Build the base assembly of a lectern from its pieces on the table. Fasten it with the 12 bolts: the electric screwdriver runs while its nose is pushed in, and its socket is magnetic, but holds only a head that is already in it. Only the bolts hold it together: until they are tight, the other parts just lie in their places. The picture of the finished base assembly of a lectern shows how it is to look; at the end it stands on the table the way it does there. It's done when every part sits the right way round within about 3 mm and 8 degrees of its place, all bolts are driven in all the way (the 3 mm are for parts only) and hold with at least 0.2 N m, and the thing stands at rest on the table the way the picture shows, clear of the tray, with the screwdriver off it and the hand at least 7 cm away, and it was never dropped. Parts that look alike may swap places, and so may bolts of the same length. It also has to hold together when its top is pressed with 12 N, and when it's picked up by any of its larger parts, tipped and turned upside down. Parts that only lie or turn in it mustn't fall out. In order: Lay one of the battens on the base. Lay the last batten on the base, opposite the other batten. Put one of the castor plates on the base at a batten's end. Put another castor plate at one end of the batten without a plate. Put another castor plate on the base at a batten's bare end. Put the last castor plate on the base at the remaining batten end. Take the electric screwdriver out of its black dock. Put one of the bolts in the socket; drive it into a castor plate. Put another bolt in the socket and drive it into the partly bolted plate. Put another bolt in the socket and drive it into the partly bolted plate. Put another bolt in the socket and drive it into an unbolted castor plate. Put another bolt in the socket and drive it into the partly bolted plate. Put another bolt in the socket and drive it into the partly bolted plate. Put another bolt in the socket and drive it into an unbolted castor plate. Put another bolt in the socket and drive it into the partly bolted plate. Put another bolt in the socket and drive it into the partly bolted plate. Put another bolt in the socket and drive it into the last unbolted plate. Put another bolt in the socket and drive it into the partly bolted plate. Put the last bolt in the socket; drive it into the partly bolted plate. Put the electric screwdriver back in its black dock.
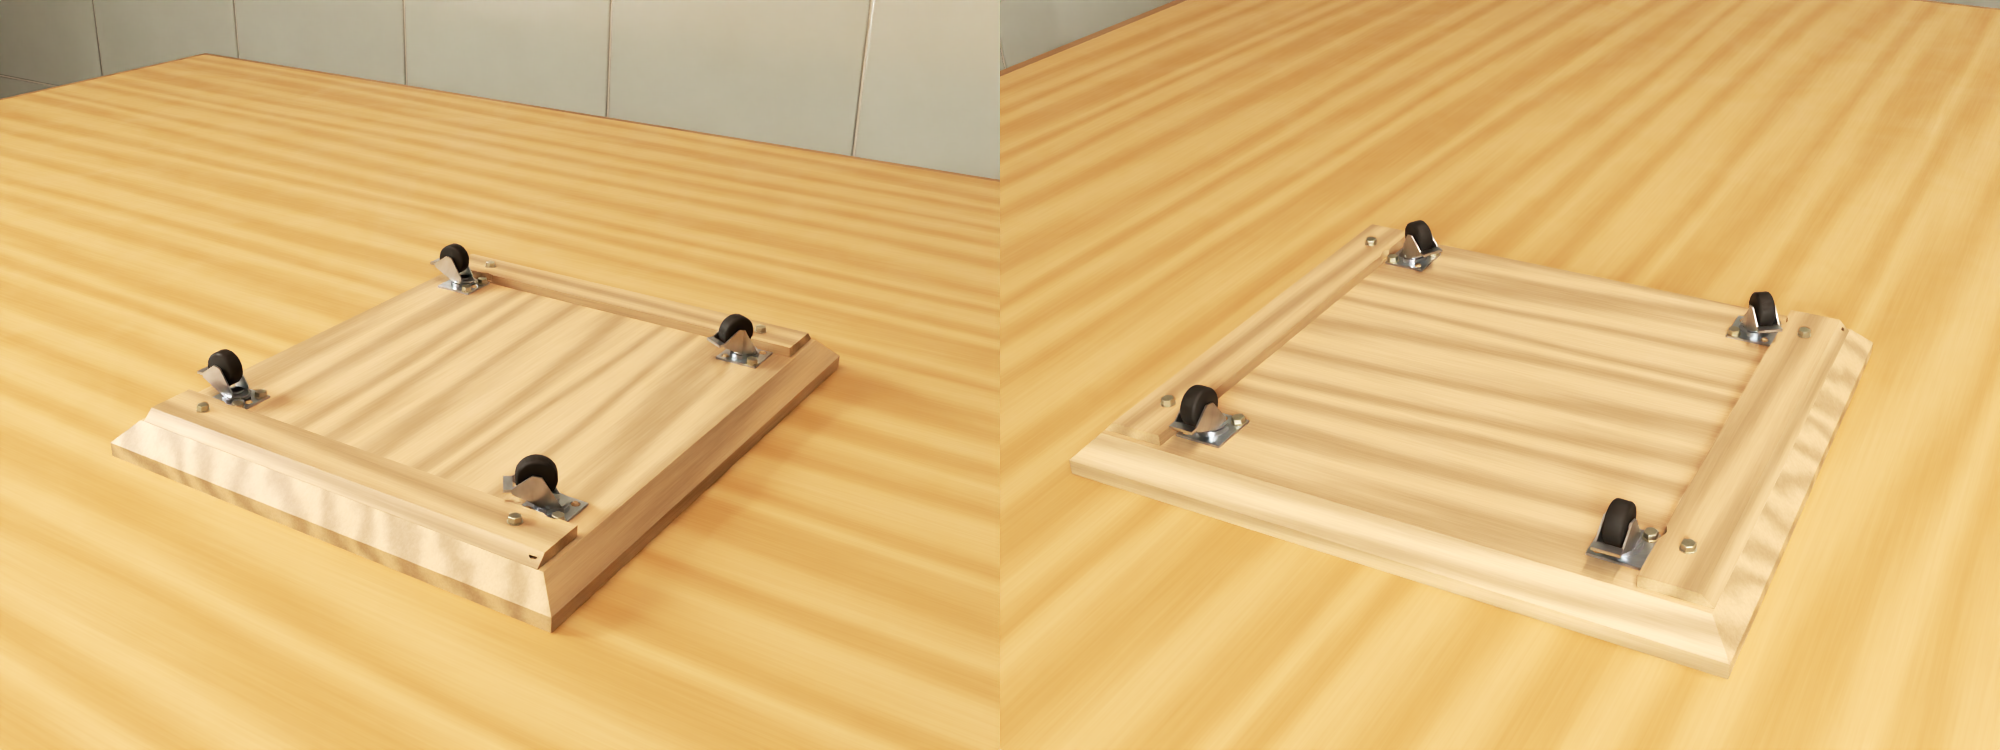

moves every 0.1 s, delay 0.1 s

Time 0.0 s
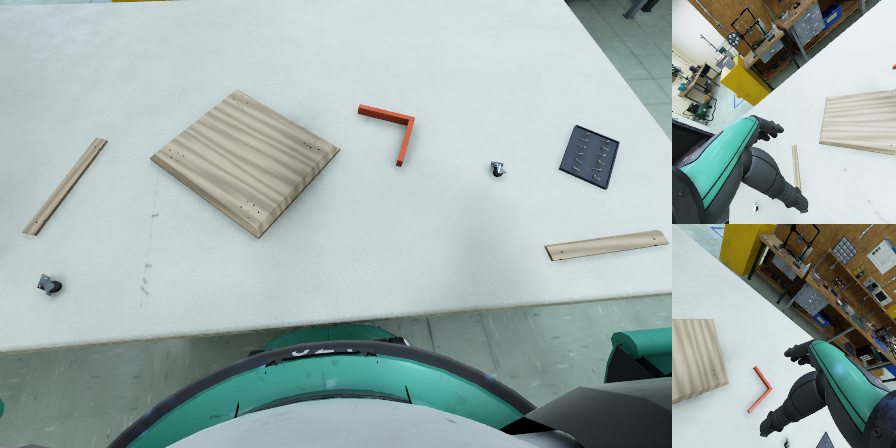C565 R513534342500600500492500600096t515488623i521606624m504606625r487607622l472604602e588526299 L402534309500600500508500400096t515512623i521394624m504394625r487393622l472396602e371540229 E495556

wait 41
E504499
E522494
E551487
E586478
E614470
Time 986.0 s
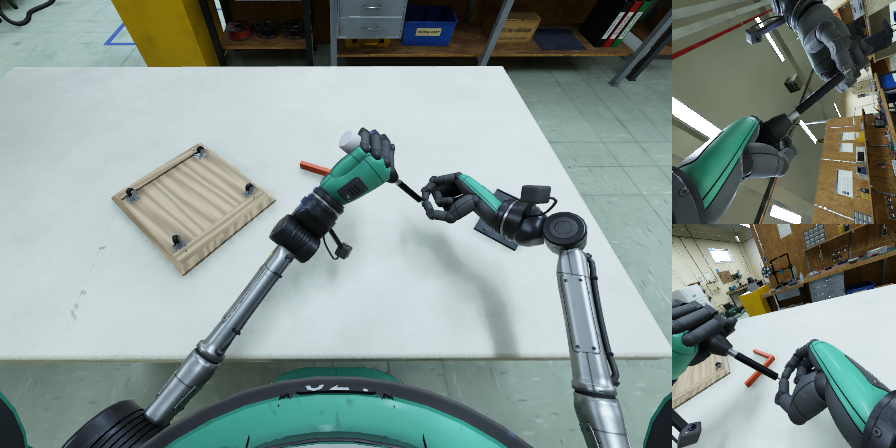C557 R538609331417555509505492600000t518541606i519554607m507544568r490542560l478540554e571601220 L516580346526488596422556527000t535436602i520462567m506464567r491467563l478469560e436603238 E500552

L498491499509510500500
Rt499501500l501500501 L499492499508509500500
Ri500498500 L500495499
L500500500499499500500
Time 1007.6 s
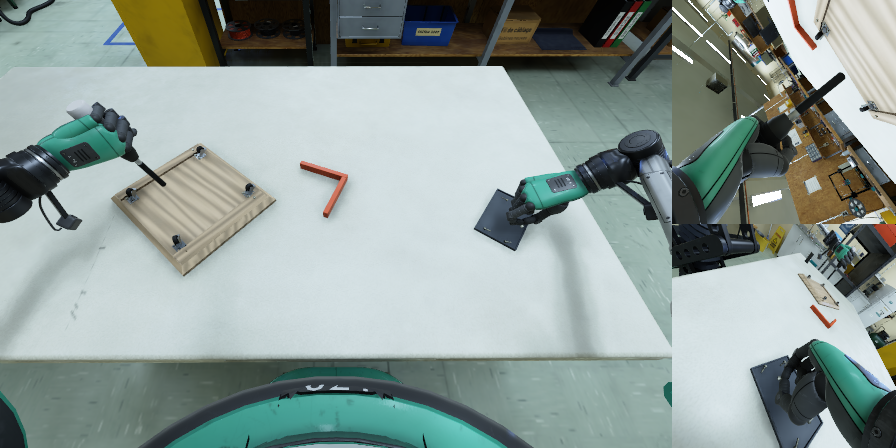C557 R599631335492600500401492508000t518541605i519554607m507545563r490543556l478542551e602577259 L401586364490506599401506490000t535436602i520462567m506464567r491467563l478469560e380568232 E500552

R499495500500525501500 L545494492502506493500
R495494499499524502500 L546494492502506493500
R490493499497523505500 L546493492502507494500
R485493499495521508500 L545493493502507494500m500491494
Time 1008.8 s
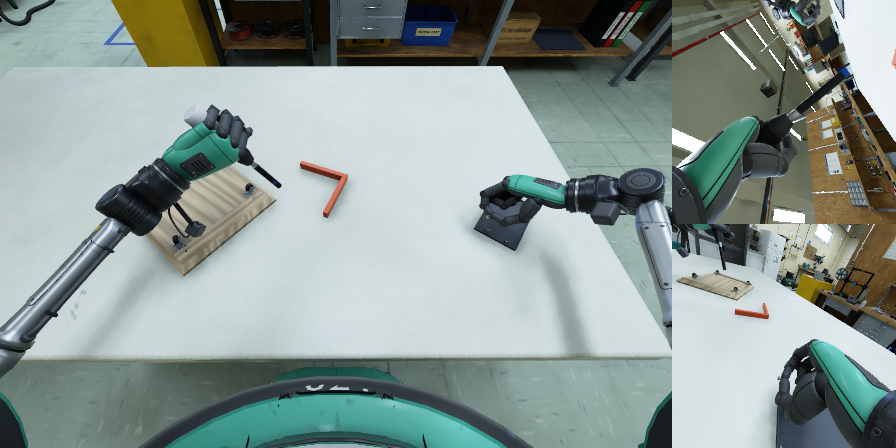C557 R574622333455589493445479581000t518541605i519554607m507545563r490543556l478542551e595590237 L460578354518494598408535519000t535436602i520462567m505464567r491467563l478469560e396587234 E500552

R475494498493514513500i500496498 L544493493502506493500i500492489
R474494498493514513500 L545493493502506494500
R474494497493513513500 L545493492502507494500
R475493497493513513500t501505497 L545494492502507493500
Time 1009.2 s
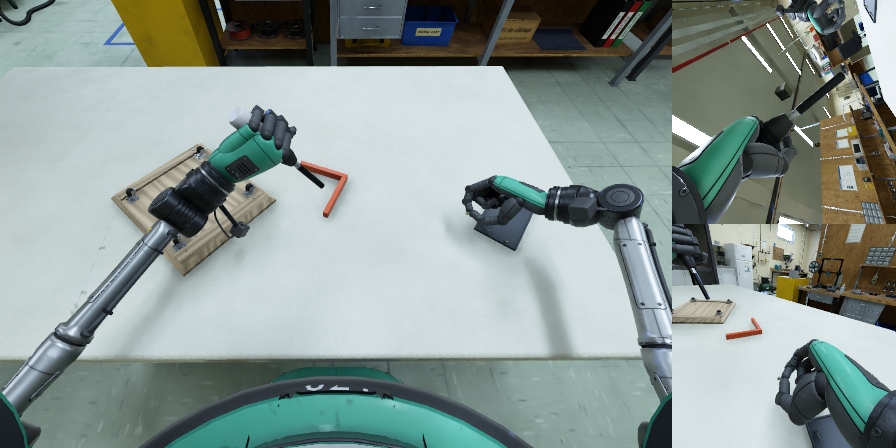C557 R562619333438578496468480592000t518541605i519554607m507545563r490543556l478542551e589594231 L480575351526488596414543529000t535436602i520462567m505464567r491467563l478469560e406593239 E500552

R475493497493514513500e479510485 L544495493502506493500
R474493497493514513500 L544495493502506494500
R473493496493513513500 L544495492501507494500
R473493496493513512500 L543496492501506494500
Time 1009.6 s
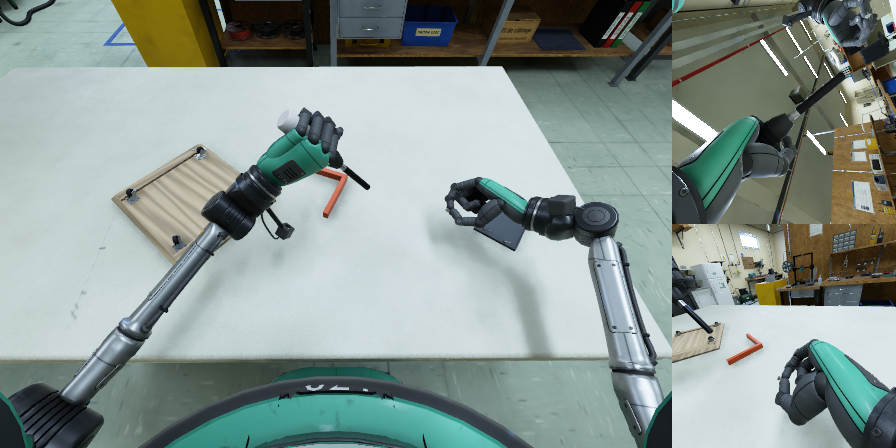C557 R550616332424564502491486599000t518541605i519554607m507545563r490543556l478542551e580598224 L499573348533482593422550538000t535436602i520462567m505464567r491467563l478469560e418598242 E500552

R474492496494512511500 L538498493501505495500
R479492498496508508500 L527503495501503497500
R485492499498504504500 L517507497500502499500
R489492499 L512509499
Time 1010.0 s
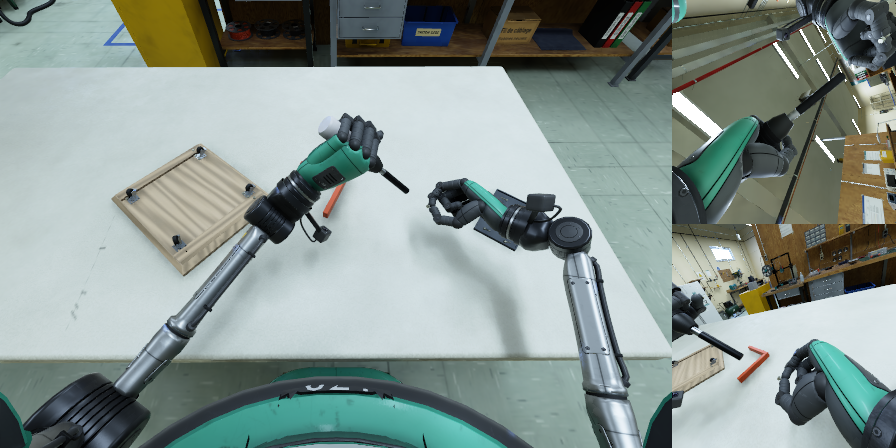C557 R541612331417555509505492600000t518541605i519554607m507545563r490543556l478542551e574600220 L512574345536478591427553542000t535436602i520462567m505464567r491467563l478469560e428601244 E500552

R492493499 L509508500
R494494500500500501500 L507505500
R496496500 L504504500
L502501500
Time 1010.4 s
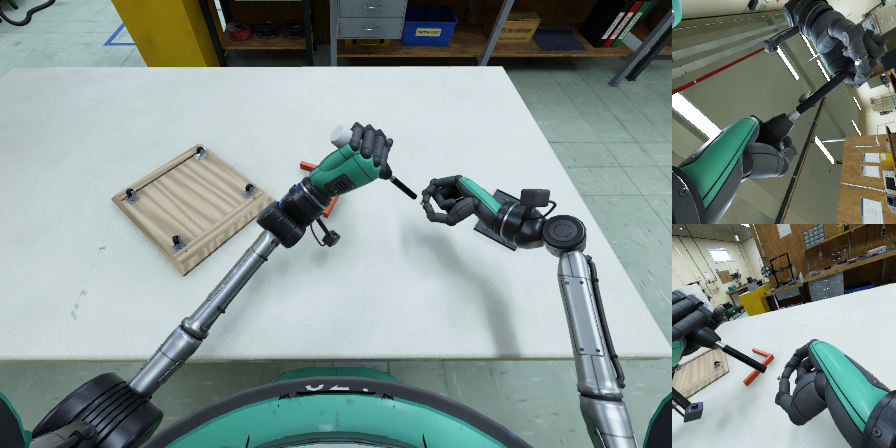C557 R538610331417555509505493600000t518541605i519554607m507545563r490543556l478542551e573600219 L515577346537478590427553543000t535436602i520462567m505464567r491467563l478469560e431601244 E500552

R499499500
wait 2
Li501492489
Lm499491495
Lr499490494
hold
Lm500491494
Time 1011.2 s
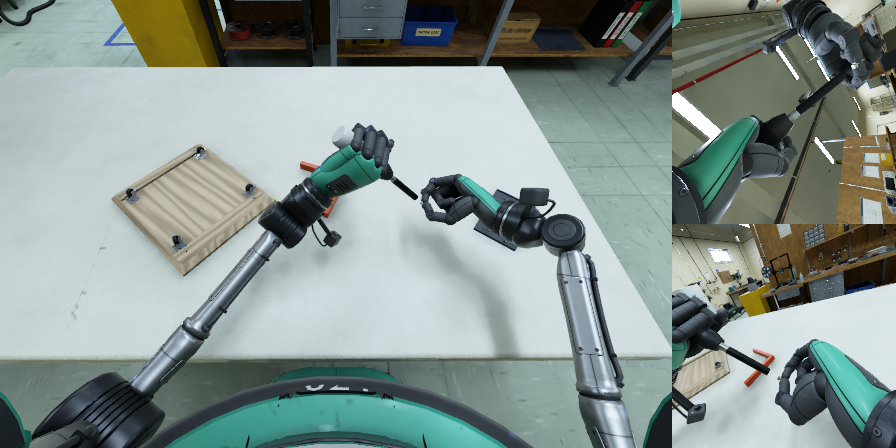C557 R538610331417555509505492600000t518541605i519554607m507545563r490543556l478542551e573600220 L515577346537478590427553543000t535436602i520462567m505464568r491467563l478469560e431601244 E500552

hold
hold
Lr499491493
Li500492489
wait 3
L500500500499499500500
L499504500495495500500
L499507500491492500500
L501508501490491501500
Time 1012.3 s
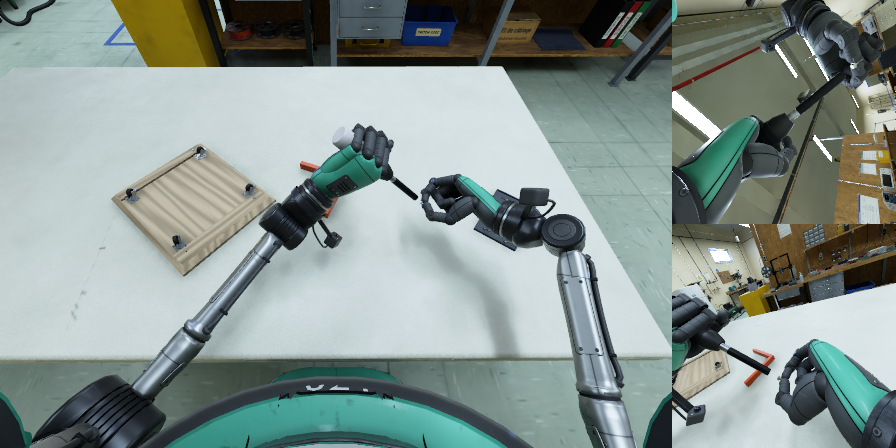C557 R538610331417555509505492600000t518541605i519554607m507545563r490543556l478542551e573600219 L515579346532483593425555536000t535436602i520462567m505464568r491467563l478469560e432602241 E500552

L502508501491491501500
L503505500494494500500
L503502499
Ri500496499 L503502500m500492493
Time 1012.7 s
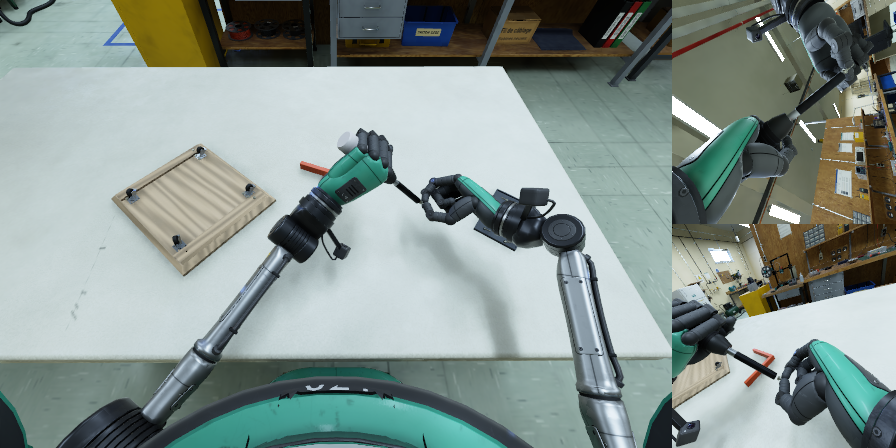C557 R538610331417555509505492600000t518541605i519554607m507545563r490543556l478542551e573600220 L515582346523492597422558523000t535436602i520462567m505464568r491467563l478469560e437603237 E500552

L503501500501502500500
L504498499506506500500l501492488
L505496498510511500500
Rt502506497i501496498 L505495498512513500500
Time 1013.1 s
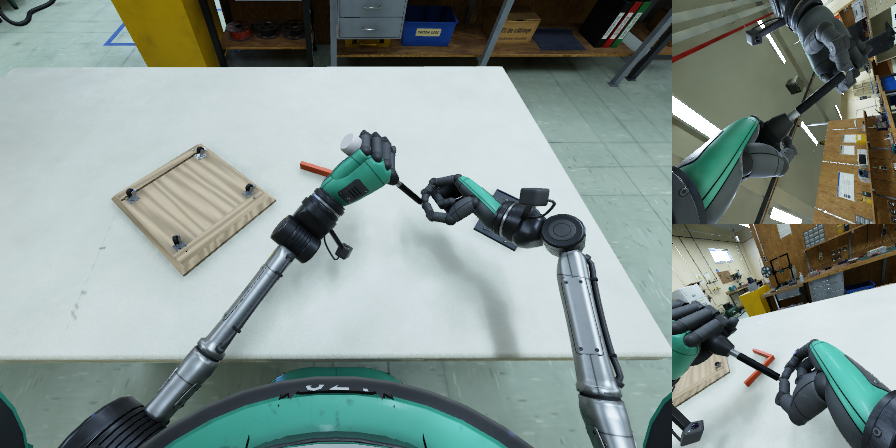C557 R538610331417555509505492600000t517541605i519553607m507545563r490543556l478542551e573600220 L517582346529486595423556531000t535436602i520462567m506464567r491467563l478469560e435602241 E500552

Ri501495498 L505495498513513500500
L505495497513513500500r498491493
L506495496513513500500m500491494
L506494496513513500500
